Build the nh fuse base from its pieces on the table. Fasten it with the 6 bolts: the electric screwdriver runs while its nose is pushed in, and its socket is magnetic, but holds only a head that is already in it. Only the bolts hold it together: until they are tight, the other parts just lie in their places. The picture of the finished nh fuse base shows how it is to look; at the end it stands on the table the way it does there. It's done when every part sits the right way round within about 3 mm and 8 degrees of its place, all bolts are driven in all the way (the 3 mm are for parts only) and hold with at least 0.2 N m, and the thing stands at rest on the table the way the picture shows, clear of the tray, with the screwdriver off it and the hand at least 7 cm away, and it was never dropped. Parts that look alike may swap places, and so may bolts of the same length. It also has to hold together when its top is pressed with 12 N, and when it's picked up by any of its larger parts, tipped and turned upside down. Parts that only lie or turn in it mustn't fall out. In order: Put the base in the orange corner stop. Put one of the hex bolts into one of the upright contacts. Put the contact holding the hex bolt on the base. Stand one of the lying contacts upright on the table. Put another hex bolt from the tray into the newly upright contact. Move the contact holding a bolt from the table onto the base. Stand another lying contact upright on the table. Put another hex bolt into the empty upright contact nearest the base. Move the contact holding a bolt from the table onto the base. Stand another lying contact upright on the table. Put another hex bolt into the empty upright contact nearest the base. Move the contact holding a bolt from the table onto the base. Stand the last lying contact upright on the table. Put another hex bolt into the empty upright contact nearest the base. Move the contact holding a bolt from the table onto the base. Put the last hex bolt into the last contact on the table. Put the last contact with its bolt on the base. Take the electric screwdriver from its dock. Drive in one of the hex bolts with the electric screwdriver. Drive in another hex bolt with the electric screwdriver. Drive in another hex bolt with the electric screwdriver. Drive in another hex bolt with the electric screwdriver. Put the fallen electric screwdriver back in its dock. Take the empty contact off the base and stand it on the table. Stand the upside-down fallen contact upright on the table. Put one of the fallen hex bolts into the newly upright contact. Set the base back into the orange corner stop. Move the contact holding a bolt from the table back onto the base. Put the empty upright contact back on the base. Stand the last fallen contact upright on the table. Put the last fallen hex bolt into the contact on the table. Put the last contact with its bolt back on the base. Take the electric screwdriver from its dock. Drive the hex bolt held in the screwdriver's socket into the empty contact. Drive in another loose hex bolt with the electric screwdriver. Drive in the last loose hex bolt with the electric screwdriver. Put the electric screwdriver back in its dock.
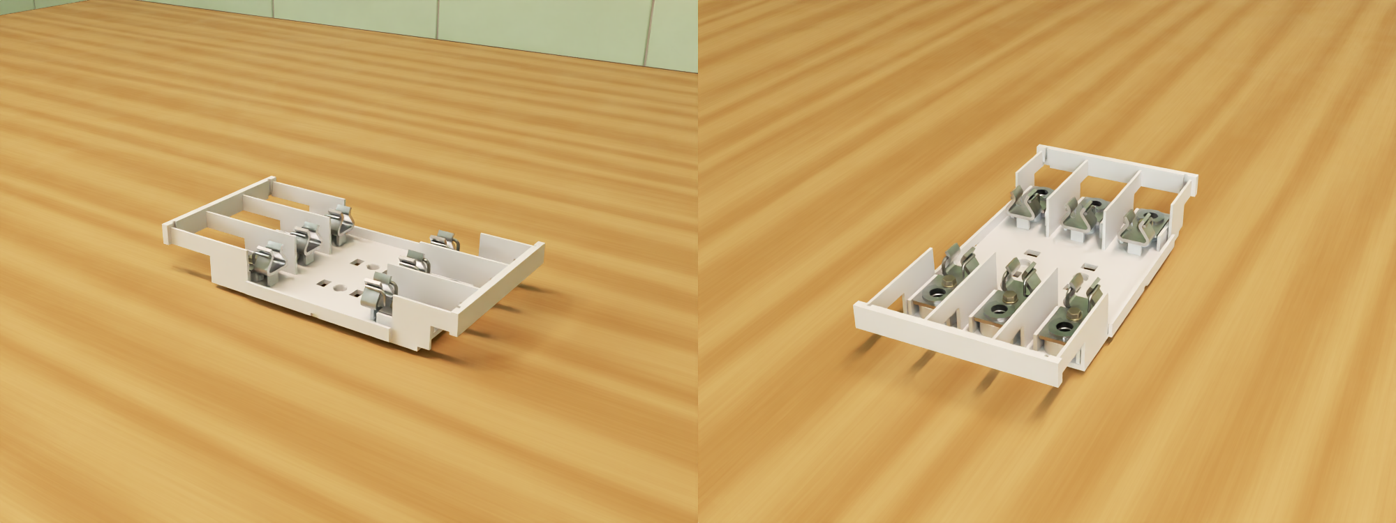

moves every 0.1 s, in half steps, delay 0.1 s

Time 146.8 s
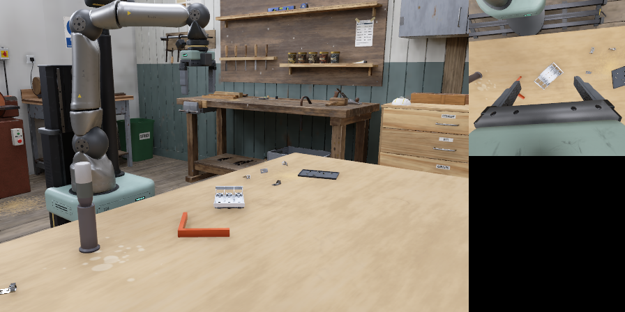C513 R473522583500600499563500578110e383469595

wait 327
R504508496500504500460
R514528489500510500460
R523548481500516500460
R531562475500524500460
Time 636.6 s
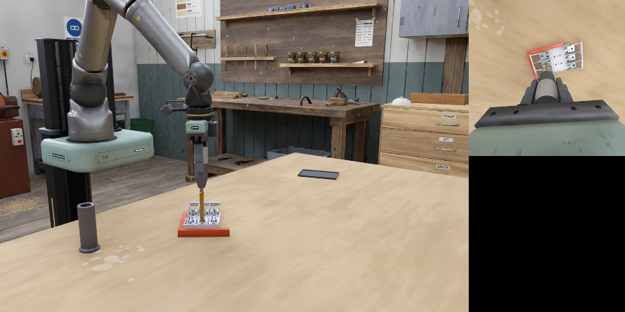C513 R480567512502600499512500599036e416450543

hold
hold
hold
hold
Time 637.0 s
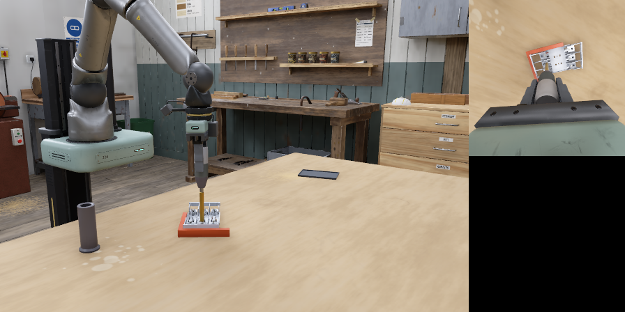C513 R480567512502600499512500599036e416450543

hold
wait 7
R500506500e496508500
R500516500
R500522500e498524500
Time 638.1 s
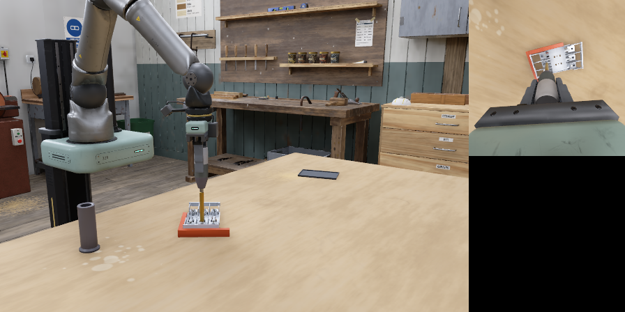C513 R480567512502600499512500599036e416451543

R500522500
hold
hold
hold
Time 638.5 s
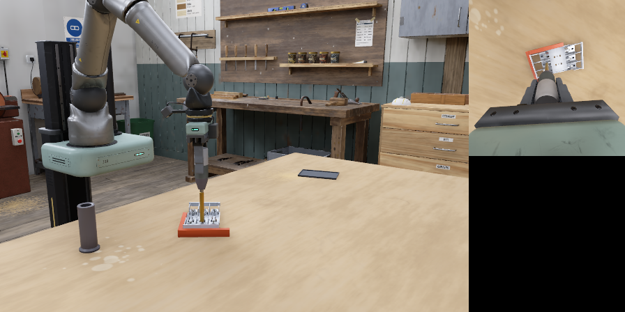C513 R480568512502600499512500599036e415453544

hold
hold
hold
hold
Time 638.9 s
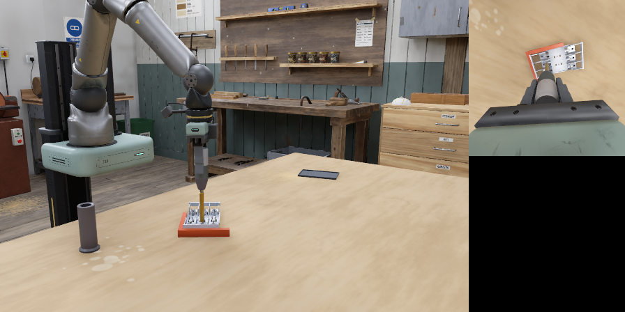C513 R480568512502600499512500599036e415453543

hold
hold
hold
hold
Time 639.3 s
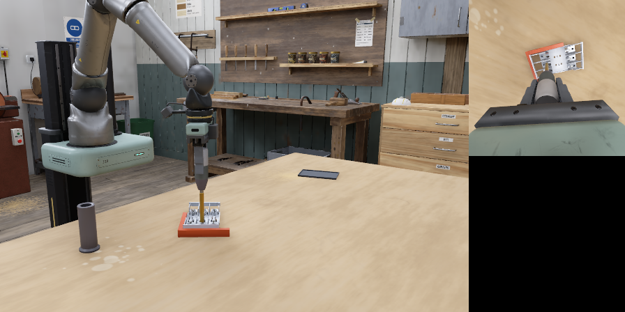C513 R480568512502600499512500599036e415453543

hold
hold
hold
hold
